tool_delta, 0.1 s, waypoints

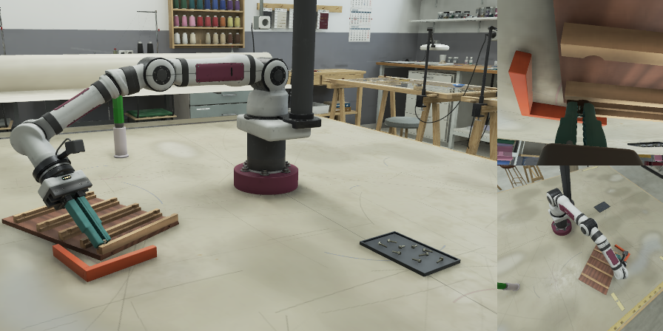R -265 351 787, 61 68 -40, 55 0 84, 6. Camera 379, 0 26 97, 100 0 0

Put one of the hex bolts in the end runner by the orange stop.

R501500501500500500494
